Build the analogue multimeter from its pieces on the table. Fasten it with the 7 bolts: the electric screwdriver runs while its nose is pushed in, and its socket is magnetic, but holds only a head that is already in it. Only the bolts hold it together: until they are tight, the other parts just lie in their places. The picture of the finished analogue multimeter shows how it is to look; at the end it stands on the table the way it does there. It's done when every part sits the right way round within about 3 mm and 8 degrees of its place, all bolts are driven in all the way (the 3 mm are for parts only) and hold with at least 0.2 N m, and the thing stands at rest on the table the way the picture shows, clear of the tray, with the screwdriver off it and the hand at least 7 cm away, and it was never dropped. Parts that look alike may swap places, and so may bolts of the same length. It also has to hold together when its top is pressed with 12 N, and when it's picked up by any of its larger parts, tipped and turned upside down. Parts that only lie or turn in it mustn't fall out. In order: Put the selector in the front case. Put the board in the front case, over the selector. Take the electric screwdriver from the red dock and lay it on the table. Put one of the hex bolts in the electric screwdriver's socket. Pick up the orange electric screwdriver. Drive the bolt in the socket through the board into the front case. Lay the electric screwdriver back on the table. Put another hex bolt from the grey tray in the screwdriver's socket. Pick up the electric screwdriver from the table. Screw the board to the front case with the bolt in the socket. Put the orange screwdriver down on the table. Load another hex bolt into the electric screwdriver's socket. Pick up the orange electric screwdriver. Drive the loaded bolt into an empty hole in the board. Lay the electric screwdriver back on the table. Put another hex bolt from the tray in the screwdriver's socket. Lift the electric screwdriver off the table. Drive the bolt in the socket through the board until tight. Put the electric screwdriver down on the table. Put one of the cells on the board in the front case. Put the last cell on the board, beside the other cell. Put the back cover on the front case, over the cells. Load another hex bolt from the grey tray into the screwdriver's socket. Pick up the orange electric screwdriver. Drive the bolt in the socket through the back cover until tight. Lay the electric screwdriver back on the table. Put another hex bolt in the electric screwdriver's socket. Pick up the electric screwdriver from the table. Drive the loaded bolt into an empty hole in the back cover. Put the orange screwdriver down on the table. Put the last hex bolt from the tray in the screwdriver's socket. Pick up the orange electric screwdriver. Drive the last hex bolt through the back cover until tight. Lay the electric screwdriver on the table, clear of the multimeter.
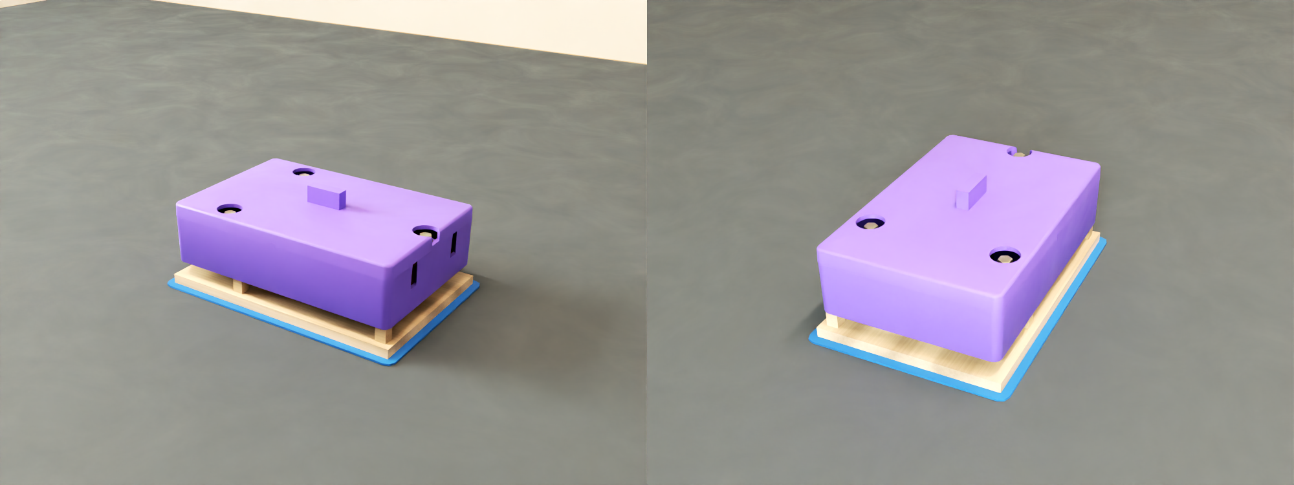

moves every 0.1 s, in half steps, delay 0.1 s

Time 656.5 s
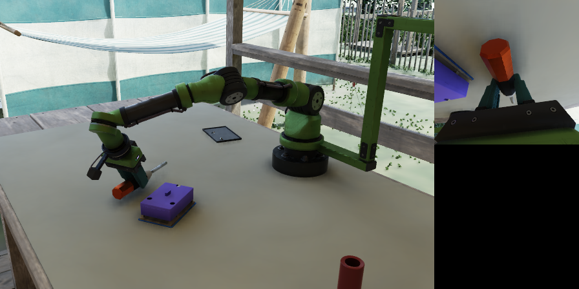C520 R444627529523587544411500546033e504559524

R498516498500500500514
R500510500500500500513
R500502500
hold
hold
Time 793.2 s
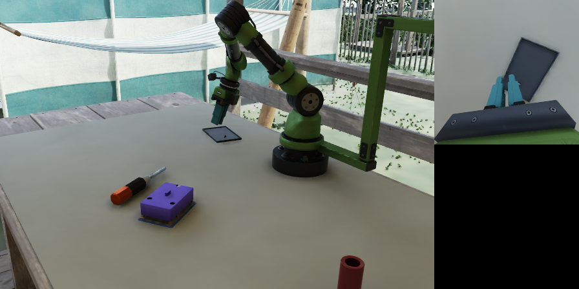C520 R498618635470595501560518578013e508522569

R503510495482562500500
R505508497479560498500
R506506499477560497500
R510506500474558493500
R512508499473558489500
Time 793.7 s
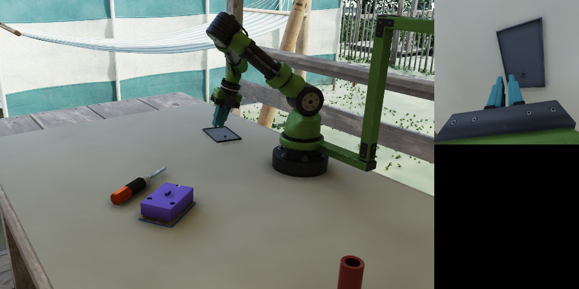C520 R499621634472596498593527523013e501531567

R514510497470556486500
R513510495468552482500
R515512493467544480500
R515516493469538480500
R514520491472528483500
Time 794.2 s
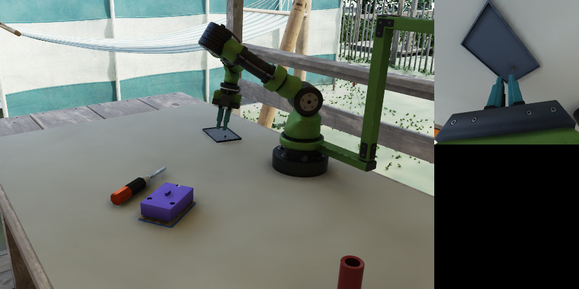C520 R503624633483597483596513477013e496536572

R511522492477520487500
R507514494488510490500
hold
hold
hold
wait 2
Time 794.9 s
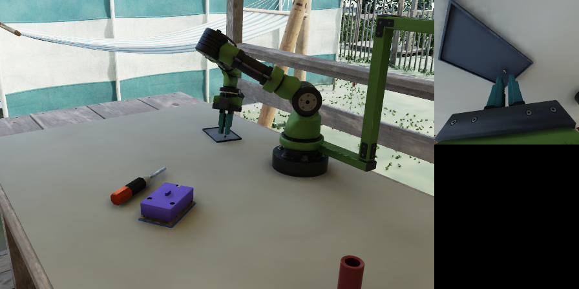C520 R505627632488595472593501464013e494541579

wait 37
R500502500
R500506500498496500500
R500510500498494500500
R502510502500494500500
R500508502
R500510502
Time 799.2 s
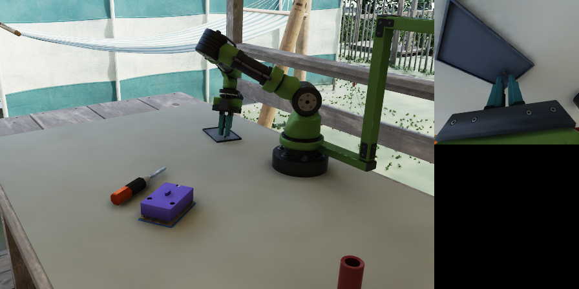C520 R505629632489595471594500467013e494542580

R500510500
R498510500
R498506500
R500500500
hold
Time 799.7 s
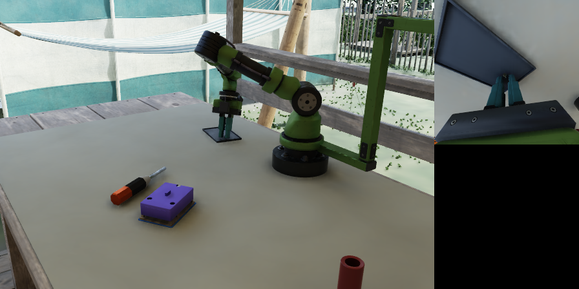C520 R505631632490595471595500468013e493543580

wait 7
R500500500500500500496
hold
R500500500500500500496
hold
R500500500500500500497
hold
hold
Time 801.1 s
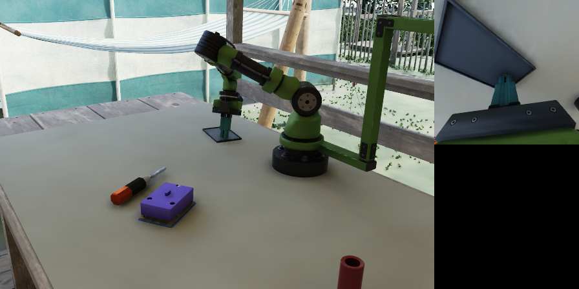C520 R505631632489595471595501468002e493543580

hold
R500500500500500500497
hold
hold
R500500500500500500504
hold
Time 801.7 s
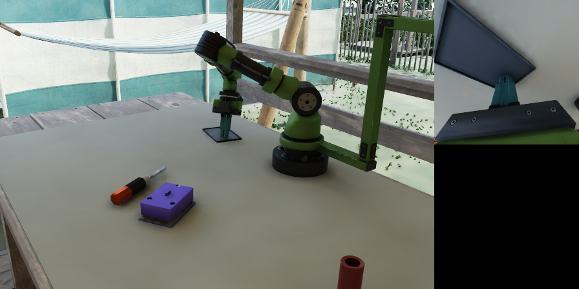C520 R505631632489595471595501468002e493543580

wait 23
R500492500
R500478500
R499468494498492498500
R500468482494480491500
R502472471493466485500
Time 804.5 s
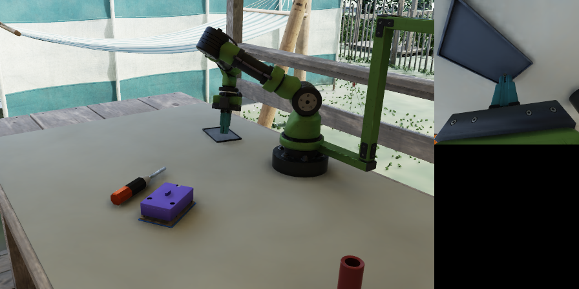C520 R505626631492595469596499472002e494540579

R504476460492456481500
R503478454492446479500
R501482455492440479500
R497484458492436481500
R494486460494436483500
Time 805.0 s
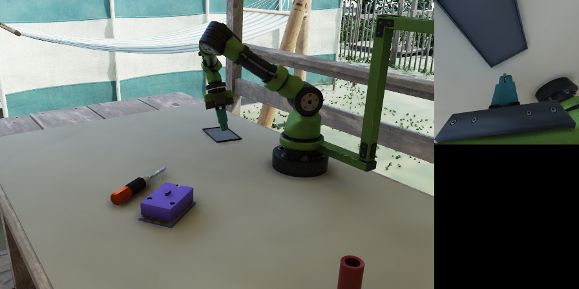C520 R505620620524591467596481519002e497535569

R486488464499434486500
R481490467499434488500
R475492470500434492500
R466496472501432496500
R457498470502432498500
